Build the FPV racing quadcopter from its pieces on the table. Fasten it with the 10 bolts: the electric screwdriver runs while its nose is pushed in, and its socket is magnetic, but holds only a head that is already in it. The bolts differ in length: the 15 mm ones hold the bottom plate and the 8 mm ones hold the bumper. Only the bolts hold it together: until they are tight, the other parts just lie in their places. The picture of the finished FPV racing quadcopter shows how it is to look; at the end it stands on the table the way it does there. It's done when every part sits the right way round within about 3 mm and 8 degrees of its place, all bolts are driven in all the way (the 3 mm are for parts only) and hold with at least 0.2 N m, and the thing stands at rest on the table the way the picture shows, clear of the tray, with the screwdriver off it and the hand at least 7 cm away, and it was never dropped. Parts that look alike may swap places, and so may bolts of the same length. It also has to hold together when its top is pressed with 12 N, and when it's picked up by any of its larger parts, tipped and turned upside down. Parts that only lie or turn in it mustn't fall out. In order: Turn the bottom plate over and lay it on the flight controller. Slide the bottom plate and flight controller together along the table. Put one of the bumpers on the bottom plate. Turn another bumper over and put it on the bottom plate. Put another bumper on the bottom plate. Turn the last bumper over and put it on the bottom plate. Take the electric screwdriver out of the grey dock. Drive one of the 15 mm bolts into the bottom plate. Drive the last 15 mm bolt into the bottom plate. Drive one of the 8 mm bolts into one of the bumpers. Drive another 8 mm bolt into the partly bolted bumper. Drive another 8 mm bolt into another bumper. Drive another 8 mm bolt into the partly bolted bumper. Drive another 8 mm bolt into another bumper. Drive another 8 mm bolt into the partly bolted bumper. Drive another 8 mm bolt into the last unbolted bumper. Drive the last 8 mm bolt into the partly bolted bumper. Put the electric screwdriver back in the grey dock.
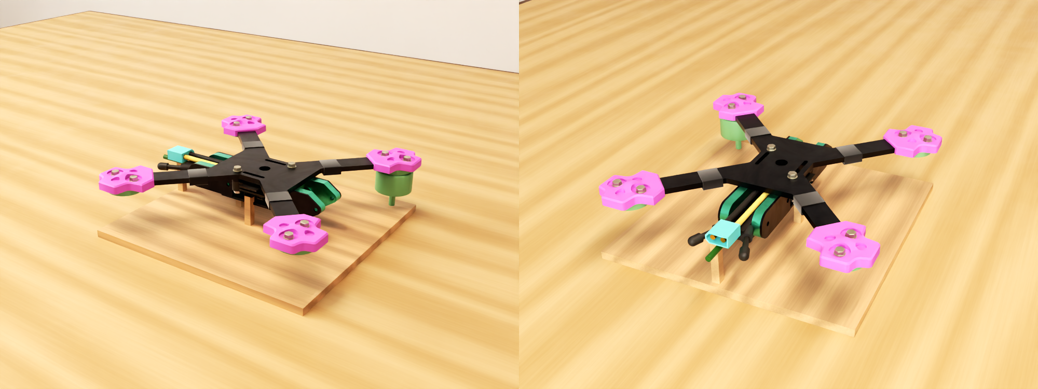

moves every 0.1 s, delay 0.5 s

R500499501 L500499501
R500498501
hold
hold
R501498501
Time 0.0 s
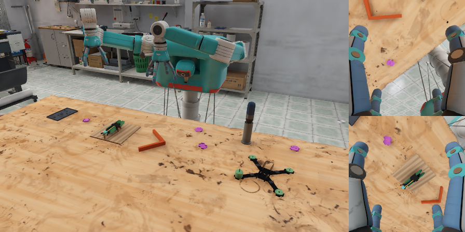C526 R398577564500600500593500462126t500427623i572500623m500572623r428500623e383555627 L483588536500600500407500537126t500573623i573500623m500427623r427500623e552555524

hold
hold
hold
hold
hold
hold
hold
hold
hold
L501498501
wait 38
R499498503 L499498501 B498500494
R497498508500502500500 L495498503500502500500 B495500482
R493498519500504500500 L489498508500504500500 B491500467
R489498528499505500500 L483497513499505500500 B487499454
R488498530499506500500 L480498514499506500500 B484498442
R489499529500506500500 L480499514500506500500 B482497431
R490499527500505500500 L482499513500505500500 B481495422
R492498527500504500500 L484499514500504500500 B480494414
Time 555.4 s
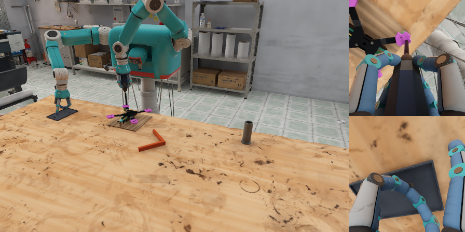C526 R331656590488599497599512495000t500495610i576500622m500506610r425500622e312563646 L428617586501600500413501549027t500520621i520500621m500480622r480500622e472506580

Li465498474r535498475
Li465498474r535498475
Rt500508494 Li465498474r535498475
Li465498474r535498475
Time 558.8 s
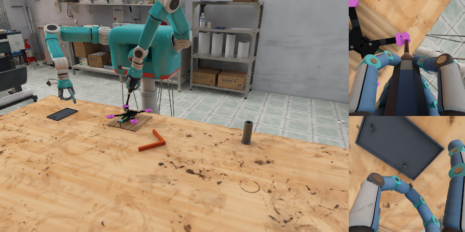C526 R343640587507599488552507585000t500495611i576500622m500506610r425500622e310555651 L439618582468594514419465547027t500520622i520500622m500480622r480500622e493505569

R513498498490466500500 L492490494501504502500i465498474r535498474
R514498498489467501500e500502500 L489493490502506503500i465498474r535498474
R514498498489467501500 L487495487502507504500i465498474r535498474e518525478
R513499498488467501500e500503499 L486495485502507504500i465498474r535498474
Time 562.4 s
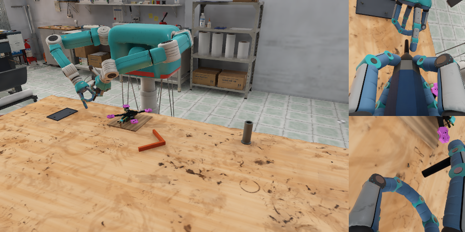C526 R380639579557574465447501415000t500497610i576500622m500504609r425500622e310571652 L400614557452568555485432571027t500520622i520500622m500480622r480500622e494561547

Li465498474r535498474
Li465498474r535498474
Li465498474r535498474
Li465498474r535498474
Li465498474r535498474
Li465498474r535498474
Li465498474r535498474
Li465498474r535498474
Li465498474r535498474
Li465498474r535498474
Li465498474r535498474
Li465498474r535498474
Li465498474r535498474
Li465498474r535498474
Li465498474r535498474
Li465498474r535498474
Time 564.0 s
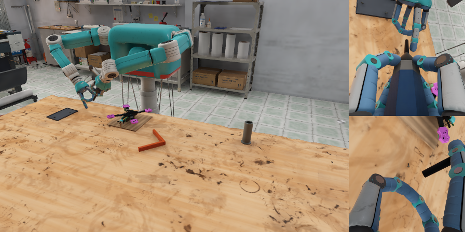C526 R380639579557574465447501415000t500497610i576500622m500504609r425500622e310571652 L400614557452568555485432571027t500520622i520500622m500480622r480500622e494561547

Li465498474r535498474
Li465498474r535498474
Li465498474r535498474
Li465498474r535498474
Li465498474r535498474
Li465498474r535498474
Li465498474r535498474
Li465498474r535498474
Li465498474r535498474
Li465498474r535498474
Li465498474r535498474
Li465498474r535497474
Li465497474r535497474
Li465497474r535497474
Li465497474r535497474
Li465497474r535497474
Li465497474r535497474
Li465497474r535497474
Li465497474r535497474
Li465497474r535497474
Li465497474r535497474
Li465497474r535497474
Li465497474r535497474
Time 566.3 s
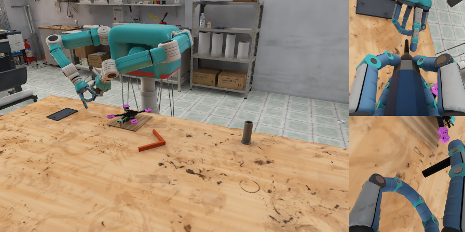C526 R380639579557574465447501415000t500497610i576500622m500504609r425500622e310571652 L400614557452568555485432571027t500520622i520500622m500480622r480500622e494561547

Li465497474r535497474
Li465497474r535497474
Li465497474r535497474
Li465497474r535497474
Li465497474r535497474
Li465497474r535497474
Li465497474r535497474
Li465497474r535497473
Li465497474r535497473
Li465497474r535497473
Li465497474r535497473
Li465497474r535497473
Li465497474r535497473
L503496500499500499500i465497474r535497473
L509493498497500498500i465497474r535497473
R501499501501502500500t500507494i501500499m500489491r498500500 L518490496495500496500i465497474r535497473
R502499500504505500500t500502497i509500495m500495495r492500496 L528488495492500493500i465497474r535497473
R504500499510510498500t500495500i513500492m500503500r485500492 L536485493489500490500i465497474r535497473
R505502497516517497500t500492502i518500488m500507502r481500488 L539484493487500489500i465497474r535497473
R505504496520523497500i513500491r487500491 L540485493487501489500i465497474r535497473e521462505
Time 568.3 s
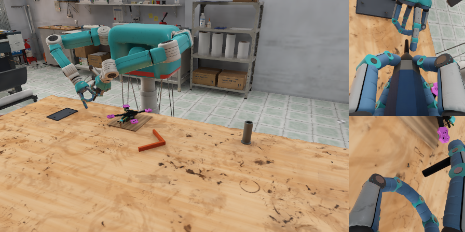C526 R380639579557574465447501415000t500497610i576500622m500504609r425500622e310571652 L400614557452569555484432572027t500520622i520500622m500480622r480500622e494560547

R506504495521527497500i509500493e507495480 L539486493487501488500i465497474r535497473
R507505496521528497500t500499500r497500497 L538487493488500488500i465497474r535497473
R508503495520529498500i502500498 L538487494487500489500i465497474m500537472r535497473
R508506496520530498500r498500498 L539491494487500488500i465497474r535497473
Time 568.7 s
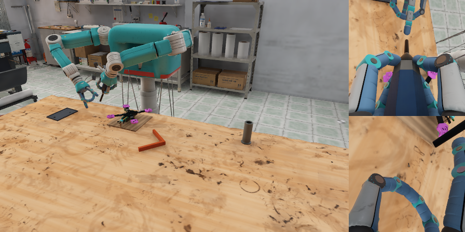C526 R380640579555576466441507420000t500496609i582500619m500504609r418500619e311570651 L411610555459579546478442579027t500520622i520500622m500480622r480500622e502550546

R507505495520530499500 L538490494487500488500i465497474r535497473
R506505495519531499500r498500498 L537491495488500489500i465497474r535497473
R506503495517531500500 L537491496488500490500i465497474r535497473
R507504496516532500500r497500497e512500482 L532492497490500491500i465497474r535497473
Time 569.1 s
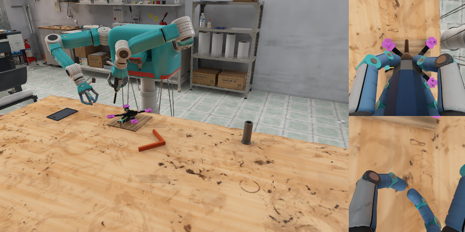C526 R382642576547583471417530453007t500490611i595500609m500510611r406500610e314569643 L428605551474592530470463588027t500520622i520500622m500480622r480500622e510534549

R507505496516532501500r498500498 L523495499493501493500i465497474r535497473
R506505496515532501500 L513497499496501495500i465497474r535497473
R506504495514533502500 L506497500498500498500i465497474r535497473
R507504495513534503500r498500498 Li465497474r535497473
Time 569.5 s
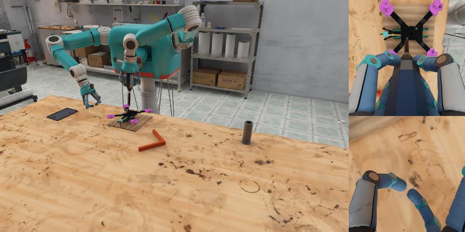C526 R385645574537590478408539504007t500490611i596500608m500510611r406500611e318570635 L445602548490599512466485593027t500520622i520500622m500480622r480500622e518524553

R508504495512534504500 Li465497474r535497473
R507504495511533504500r498500498 Li465497474r535497473
R507505496510533504500r498500498 Li465497474r535497473
R507505496509533505500r498500498e518502484 Li465497474r535497473
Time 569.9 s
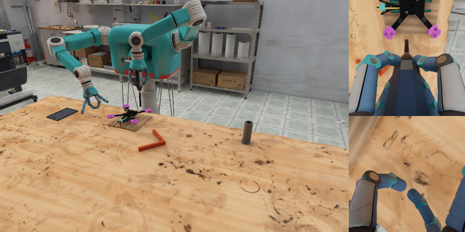C526 R388648572527595484421531553007t500490611i596500608m500510611r407500612e324571627 L456601546500600501466500594027t500520622i520500622m500480622r480500622e522520556

R507504496508532506500 L500497501i465497474r535497473
R505503496506528505500 Li465497474r535497473
R504501498504520504500r496500497 Li465497474r535497473
R503500499502512503500 Li465497474r535497473
